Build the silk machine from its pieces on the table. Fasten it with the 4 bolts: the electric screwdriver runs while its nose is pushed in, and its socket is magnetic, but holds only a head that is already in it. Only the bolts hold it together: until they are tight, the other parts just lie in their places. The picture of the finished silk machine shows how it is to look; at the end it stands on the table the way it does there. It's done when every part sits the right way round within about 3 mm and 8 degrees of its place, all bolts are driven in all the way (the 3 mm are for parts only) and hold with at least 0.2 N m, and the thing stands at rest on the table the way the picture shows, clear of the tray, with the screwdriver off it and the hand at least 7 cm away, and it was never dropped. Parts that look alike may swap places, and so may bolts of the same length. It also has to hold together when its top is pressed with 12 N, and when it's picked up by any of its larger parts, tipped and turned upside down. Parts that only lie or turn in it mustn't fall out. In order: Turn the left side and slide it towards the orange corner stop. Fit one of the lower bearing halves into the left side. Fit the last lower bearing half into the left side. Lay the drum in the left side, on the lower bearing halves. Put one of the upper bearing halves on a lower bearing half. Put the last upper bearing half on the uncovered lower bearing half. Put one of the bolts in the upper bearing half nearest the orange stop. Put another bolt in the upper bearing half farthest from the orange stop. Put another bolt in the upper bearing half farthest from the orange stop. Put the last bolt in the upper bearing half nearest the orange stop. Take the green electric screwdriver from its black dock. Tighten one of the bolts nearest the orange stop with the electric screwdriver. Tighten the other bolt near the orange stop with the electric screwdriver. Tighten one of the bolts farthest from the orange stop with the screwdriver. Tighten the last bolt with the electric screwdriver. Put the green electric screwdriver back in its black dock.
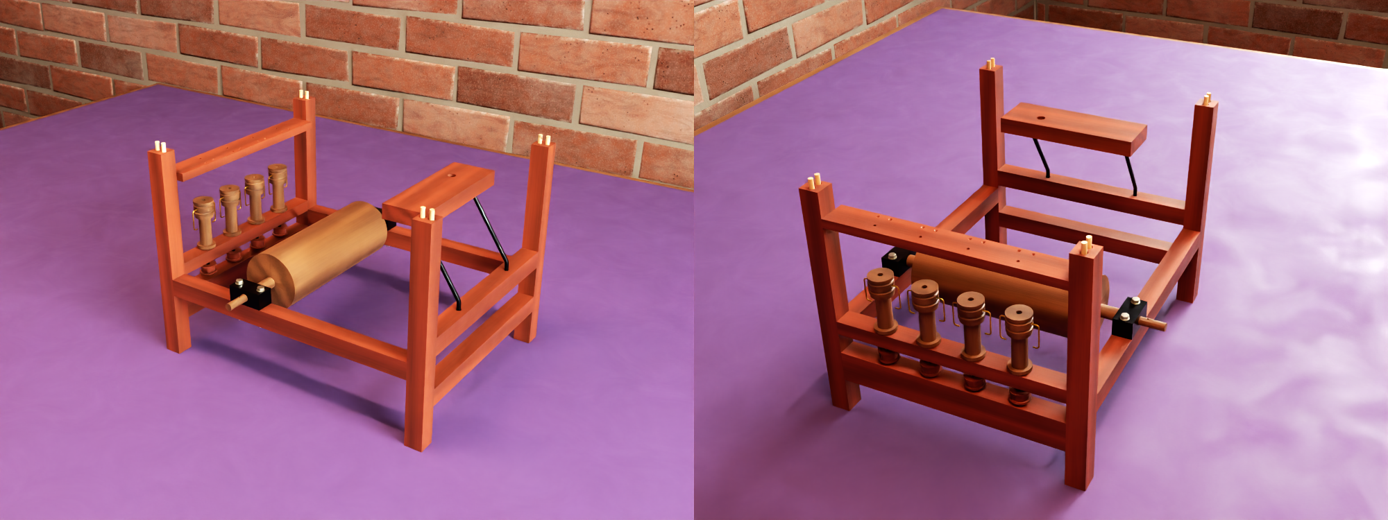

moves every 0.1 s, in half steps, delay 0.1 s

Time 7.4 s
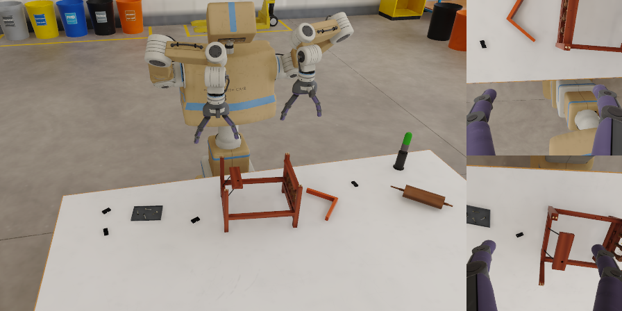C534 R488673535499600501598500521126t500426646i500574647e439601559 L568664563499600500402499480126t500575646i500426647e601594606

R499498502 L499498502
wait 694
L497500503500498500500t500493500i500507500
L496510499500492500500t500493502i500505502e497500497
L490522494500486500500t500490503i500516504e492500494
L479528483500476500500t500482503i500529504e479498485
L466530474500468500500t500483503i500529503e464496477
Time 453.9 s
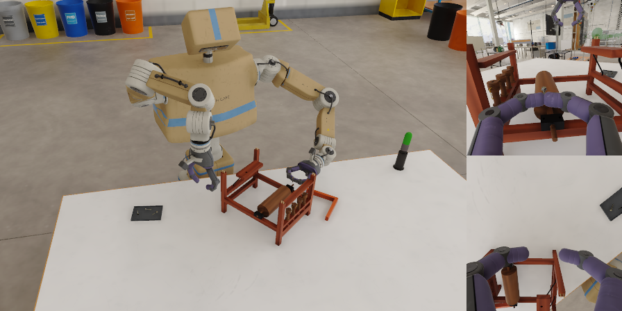C534 R478686482500600500425500566035t500473630i500525631e434607515 L560718528430500428428500570000t500506629i500495630e604679624

hold
hold
hold
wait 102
L496498501
L498506501
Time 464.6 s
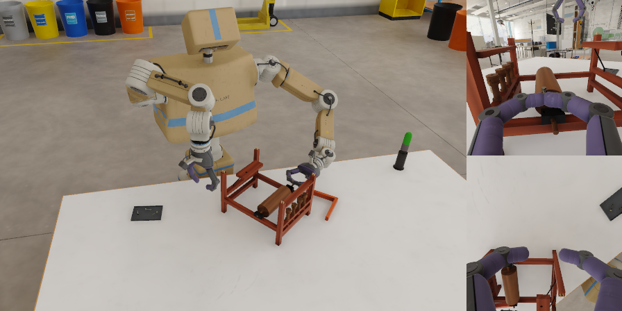C534 R478686482500600500425500566035t500473630i500525631e434607515 L560720527431500428428500569000t500506629i500495630e604680624

L498512499
L498512499
L498506501
L498500501
hold
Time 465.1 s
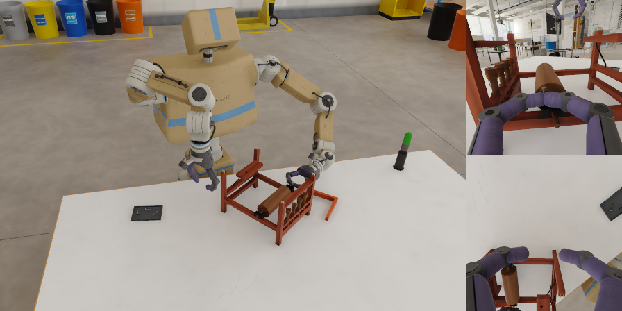C534 R478686482500600500425500566035t500473630i500525631e434607515 L560723527430500428428500570000t500506629i500495630e603682623

hold
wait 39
L496500501
L496502501502500499500i500503498
Lt500499500i500501500
Lt500503500i500497500
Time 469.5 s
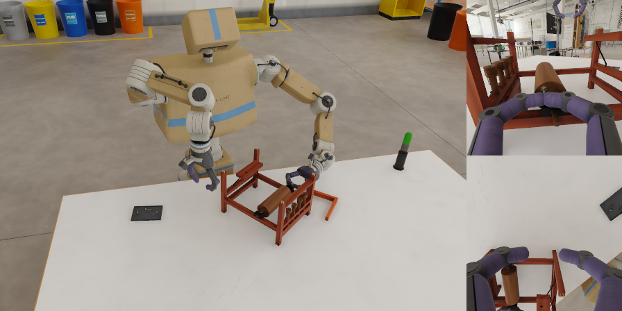C534 R478686482500600500425500566035t500473630i500525631e434607515 L560723527431501428428500569000t500506629i500495630e602682622

Lt500509501i500491500
hold
hold
hold
hold
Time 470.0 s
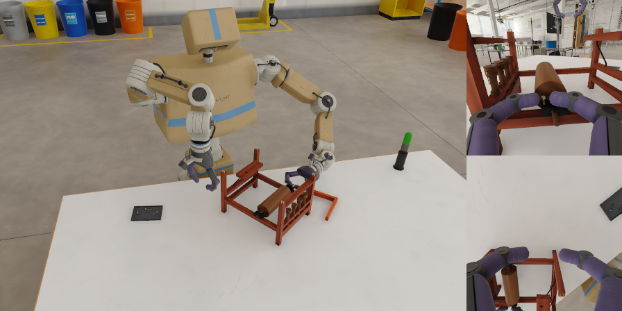C534 R478686482500600500425500566035t500473630i500525631e434607515 L560723527431501428428500569012t500515631i500486630e602682622

hold
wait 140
R495496504500504500500t500504499i500498499 L502492506
R491492507500510500500t500506499i500495498 L511480516
R486494510500518500500t500509497i500490496 L517470522500500492500
R479502514500528500500t500511495i500484492 L514470521503502481500
